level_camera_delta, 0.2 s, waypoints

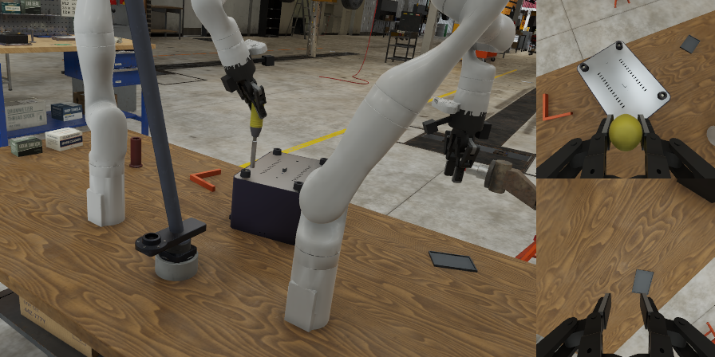R 474 335 1073, 0 100 0, -5 0 100, 41. L -4 276 1270, 42 87 26, 52 0 -86, 34. Camera 627, 3 35 94, 100 -10 0

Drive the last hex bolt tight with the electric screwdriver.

R500500500501500500500 L504509501500500499467
